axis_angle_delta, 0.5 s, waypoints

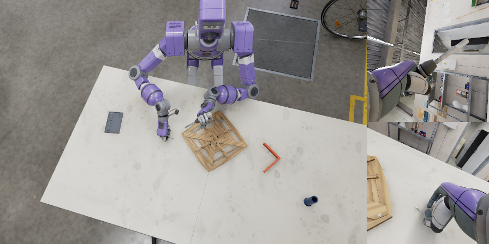R 536 -245 16, 7 20 -98, 95 -32 0, 0, tips 17 36 106, 18 58 108, 6 43 74, -10 40 66. L 589 -15 271, 95 26 -18, -31 66 -68, 0, tips 35 -63 103, 20 -37 69, 6 -36 69, -9 -33 63. Base. Camera 1170 -88 1689, -40 -4 -92, -1 100 -3

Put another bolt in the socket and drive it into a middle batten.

right position: 0.5 1.8 -0.8; rotation: -0.39 -0.21 0.89 1.1; thumb: 0.0 0.0 0.0; index: 0.0 -0.1 -0.1; middle: 0.0 0.0 0.0; ring: 0.0 0.0 0.0
left position: 0.0 0.0 0.1; rotation: -0.56 0.83 -0.03 0.3; thumb: -0.1 -0.1 0.0; index: 0.2 -1.0 -1.2; middle: -0.1 -0.9 -0.8; ring: -0.1 -0.9 -0.8
base: 0.0 0.0 0.0
